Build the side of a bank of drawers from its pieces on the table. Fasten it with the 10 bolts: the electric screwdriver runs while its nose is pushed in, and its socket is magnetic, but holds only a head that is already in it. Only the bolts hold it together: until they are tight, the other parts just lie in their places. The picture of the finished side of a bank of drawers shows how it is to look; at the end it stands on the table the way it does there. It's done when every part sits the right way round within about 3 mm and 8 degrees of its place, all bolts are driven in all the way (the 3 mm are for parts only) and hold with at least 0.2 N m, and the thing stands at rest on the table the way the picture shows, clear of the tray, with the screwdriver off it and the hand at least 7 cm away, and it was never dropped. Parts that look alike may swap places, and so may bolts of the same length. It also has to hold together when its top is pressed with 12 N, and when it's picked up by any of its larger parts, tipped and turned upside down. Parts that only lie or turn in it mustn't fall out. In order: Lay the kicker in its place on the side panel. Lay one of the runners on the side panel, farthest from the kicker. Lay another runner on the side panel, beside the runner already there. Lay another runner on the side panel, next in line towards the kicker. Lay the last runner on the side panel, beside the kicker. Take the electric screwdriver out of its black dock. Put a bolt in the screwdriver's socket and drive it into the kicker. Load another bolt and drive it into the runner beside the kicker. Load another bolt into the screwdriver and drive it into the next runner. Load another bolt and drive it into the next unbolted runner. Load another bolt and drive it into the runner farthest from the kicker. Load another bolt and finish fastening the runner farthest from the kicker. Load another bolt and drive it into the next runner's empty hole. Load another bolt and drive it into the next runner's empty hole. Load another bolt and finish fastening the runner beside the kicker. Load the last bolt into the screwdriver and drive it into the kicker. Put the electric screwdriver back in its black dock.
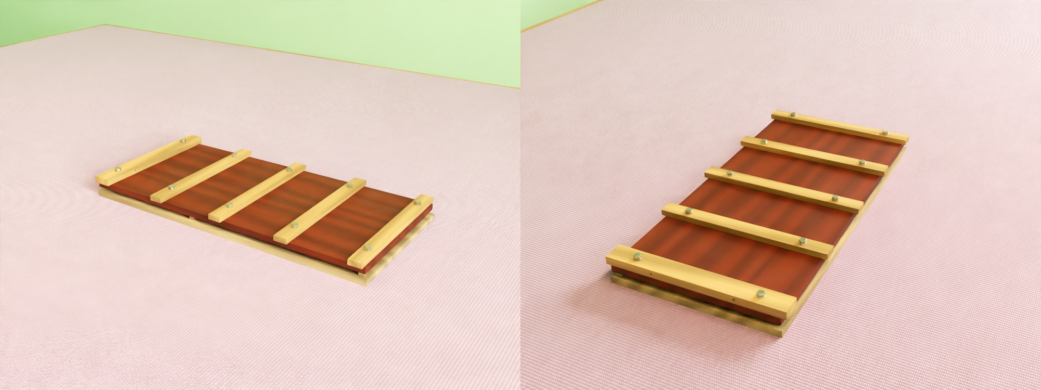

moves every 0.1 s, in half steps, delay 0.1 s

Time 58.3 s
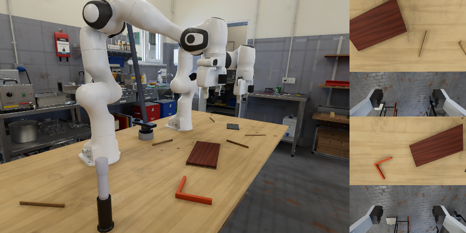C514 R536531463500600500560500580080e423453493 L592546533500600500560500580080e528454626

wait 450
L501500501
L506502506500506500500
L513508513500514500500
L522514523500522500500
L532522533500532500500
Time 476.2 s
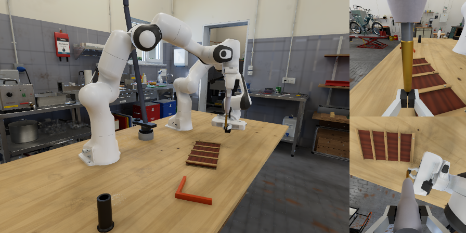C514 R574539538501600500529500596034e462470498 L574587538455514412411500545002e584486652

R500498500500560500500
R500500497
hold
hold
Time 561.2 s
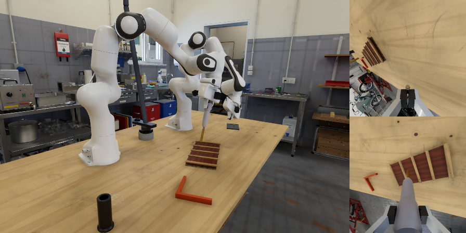C514 R544552520485596478558527577034e445460497 L597589604470578444557561555002e540455636

R570442543516500487500 L473486420495452555500
R577450545516500487500 L474488422497454557500
R580456548516500487500e548526489 L474490422498458558500
R576464546517500489500 L474492422499460559500
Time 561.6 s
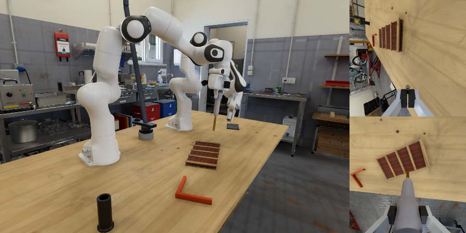C514 R560540529493599490560512579034e451463497 L592586587463563431506575566002e544457645

R569468542514500489500 L473496423501462561500
R552476530511500492500 L474498425501466564500
R532486522506500494500 L474500425502468565500
R517494509503500497500 L474500425503472567500
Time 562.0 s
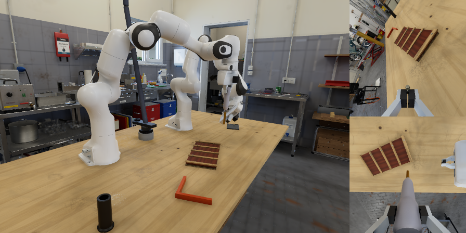C514 R572534537500600499560501580034e460469496 L586585570458545421454565561002e556463654

L473502423503474567500
R501498499 L473504426505478565500e572558514
L471508428505482562500
L474508430504486552500
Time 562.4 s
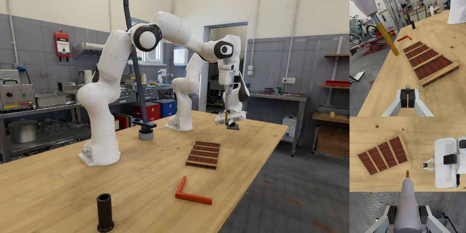C514 R574534538500600500560500580034e462470496 L580586554455527415420530551002e571473657

R500498500 L475504435502490542500
L481502446502492531500
L485502459501494521500
L490502473500498511500
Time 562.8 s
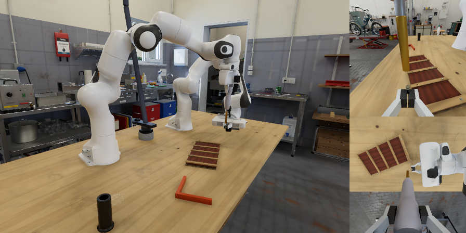C514 R574534538500600500560500580034e462470496 L575587541455515412411504546002e582484655

L493500484500500506500
L497500491
hold
L500500500
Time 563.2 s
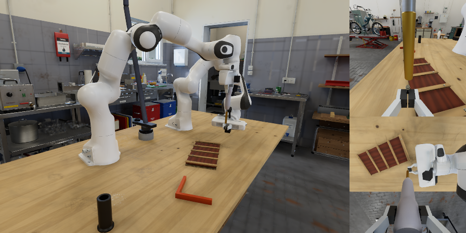C514 R574534538500600500560500580034e462470496 L574587538455513412411500545002e584487653

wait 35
R500502500
R501506501
R503510503
R503514503
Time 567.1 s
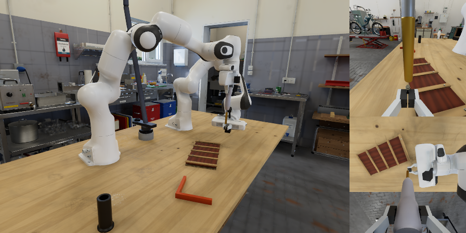C514 R574535538500600500560500580034e462470496 L574587538455513412411500545002e584487653

R501514501
R503512500
R503506500
R500504500
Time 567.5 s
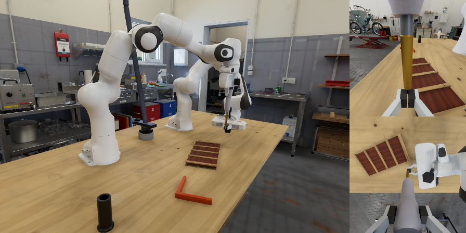C514 R575538538500600500560500580034e463471496 L574587538455513412411500545002e584487653

R500502500500478500500 L500498500
R501502501500444500500
R501502501500422500500
R500502500501418499500
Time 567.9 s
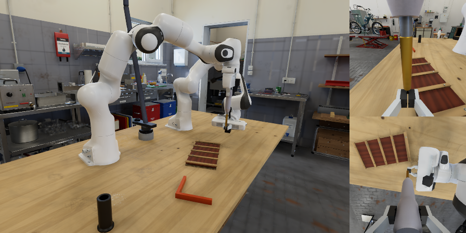C514 R575538539500600500536500593034e464471495 L574587538455514412411500545002e584486653

R500502500501418499500
R500502500500418500500
R499502501500418500500
R500502500500420500500
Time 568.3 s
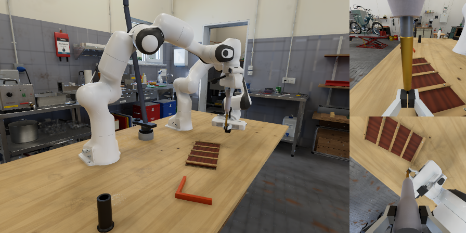C514 R575538539500600500474500597034e464472493 L574587538455514412411500545002e584486653

R501504499500462500500
R501504499500528500500
R499504499501572499500e496496504
R497502500499584499500
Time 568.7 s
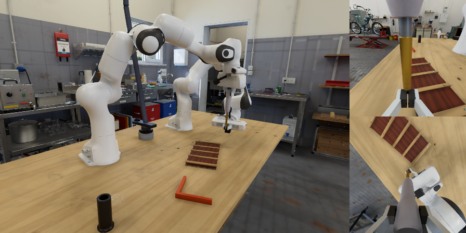C514 R575538539500600500466500594034e465472492 L574587538455514412411500545002e584487653

R499502501500586500500
R500504500500586500500
R500504500500586500500
R499502501500584500500
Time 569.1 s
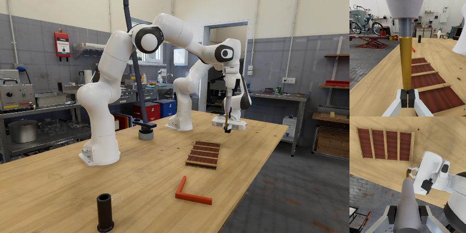C514 R575538538501600500528500596034e464471494 L574587538455513412411500545002e584487653

R499504501500562500500
R500504500500528500500
R500506500500508500500
hold
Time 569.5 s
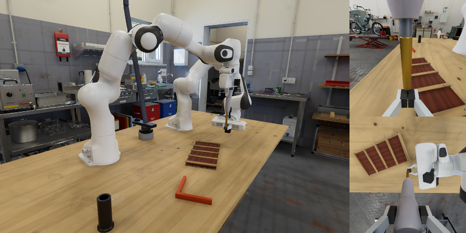C514 R575538538500600499559500580034e463471496 L574587538455513412411500545001e584487653

hold
hold
hold
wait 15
R500500500
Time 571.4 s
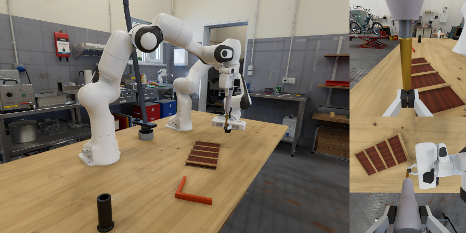C514 R575539538501600499560500580034e463471496 L574587538455514412411500545001e584487653

R500496500
R500490500
R500484503
R500480503
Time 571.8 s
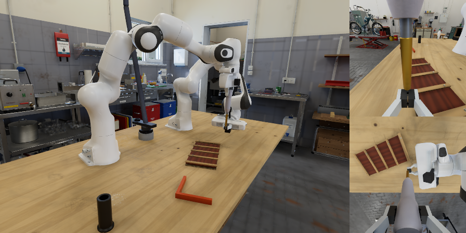C514 R574538538500600499560500580034e463471496 L574587538455513412411500545001e584486653

R500482500
R499488499
R500494500 L500502500
hold
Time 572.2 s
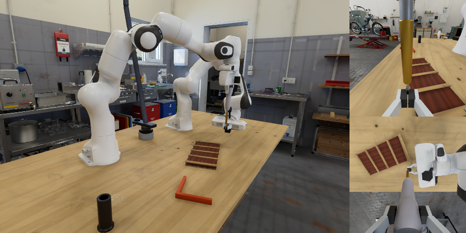C514 R574535538500600499560500580034e462470496 L574587538455513412411500545001e584486653

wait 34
R500500500
R500504500
R500510500
R500514500
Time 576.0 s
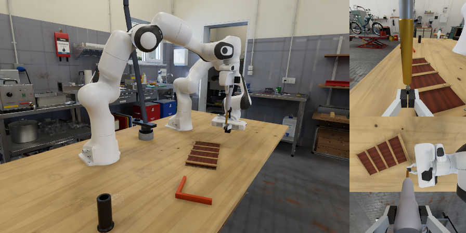C514 R575535539501600499560500580034e463470496 L574587538455513412411500545002e584487653

R500514500 L500498500
R500510500
R500506500
R500504500500496500500
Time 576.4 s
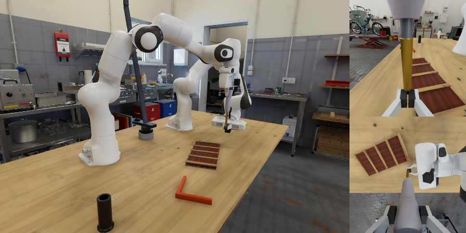C514 R575538539500600499560500580034e463471496 L574587538455513412411500545002e584486653

R500504500500468500500
R500504500500436500500
R500504500500420500500
R500502500500418500500
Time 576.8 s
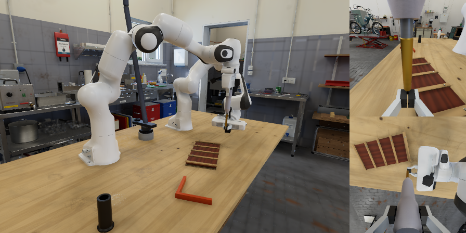C514 R575538539501600499546500589034e463471496 L574587538455514412411500545002e584486653

R500502500500416500500e506506480
R500504500500416500500
R500504500501418501500
R499502501500426500500
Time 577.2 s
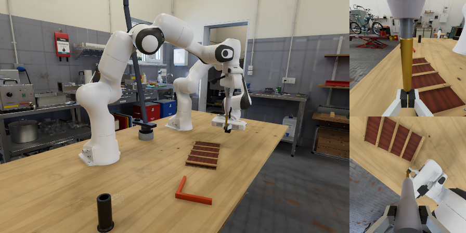C514 R575538539501600500477500597034e464472492 L574587538455514412411500545002e584486653

R500502500500480500500
R500504500500544500500
R500504497500578500500
R499502499500584500500
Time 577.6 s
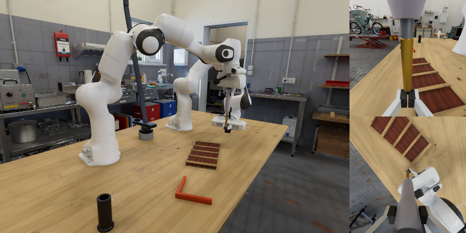C514 R575539539501600500463500593034e465472492 L574587538455514412411500545002e584486653

R499502499500584500500
R500504500500584500500
R500504500500584500500
R500504500500580500500
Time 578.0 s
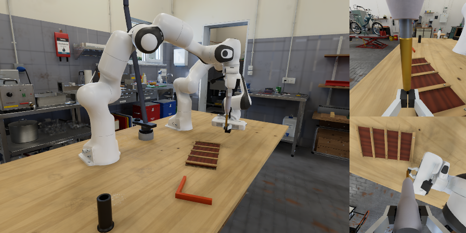C514 R575539538501600500525500597034e463471494 L574587538455513412411500545002e584487653

R500504500500552500500
R499504501500520500500
R499506501
hold
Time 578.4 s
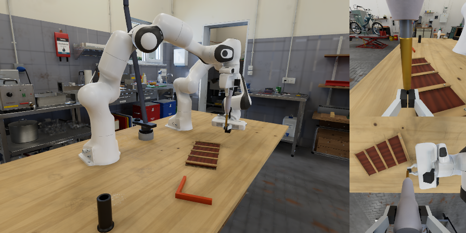C514 R575539538500600499560500580034e463471496 L574587538455513412411500545002e584487653

hold
R500504500
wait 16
R500502500
R500498500
R500490500
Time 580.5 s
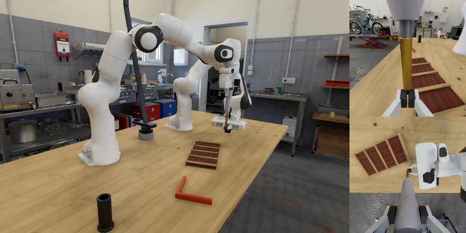C514 R575539538500600499560500580034e463471496 L574587538455513412411500545002e584487653

R500484500
R500480500
R499484501
R499490501
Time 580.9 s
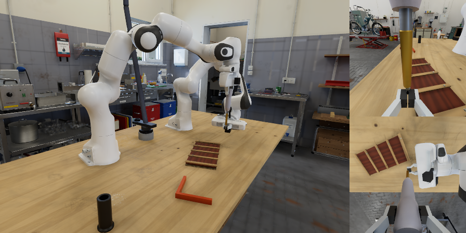C514 R575536538500600500560500580034e463470496 L574586538455513412411500545002e584486653

hold
L500502500
hold
hold
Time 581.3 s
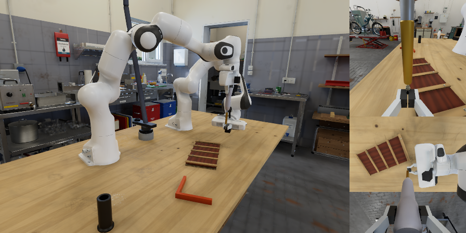C514 R574535538500600499560500580034e462470496 L574587538455513412411500545002e584486653

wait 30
R500500500
R500504500
R500510500
R501514499
R501512499
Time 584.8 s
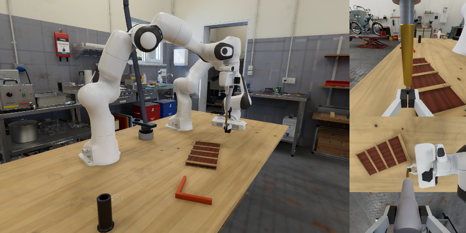C514 R574536538500600500560500580034e463470496 L574587538455513412411500545002e584487653

R500508500
R500504500501490499500
R501502501501458499500
R501500501500430500500
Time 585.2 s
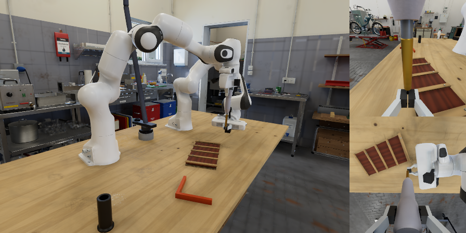C514 R574539538500600500558500582034e463471496 L574587538455513412411500545002e584487653

R501500501500418500500
R500500500501418499500e504504482
R500500500501418499500 L500498500
R501500501501418499500
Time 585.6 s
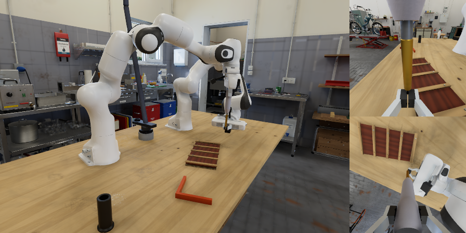C514 R575539538500600500504500600034e464472494 L574587538455513412411500545002e584487653

R501500501500418500500
R500502500501440499500
R500500500501502499500
R501500501501558499500
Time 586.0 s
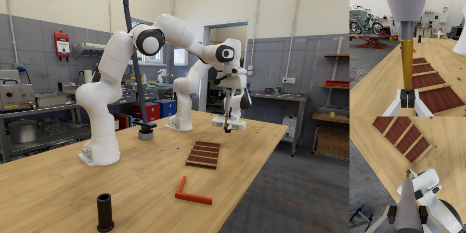C514 R575539539500600500450500586034e465473491 L574587538455513412411500545002e584486653

R501500501499580499500
R500498500499582499500
R501498499501582499500
R500500497501582499500
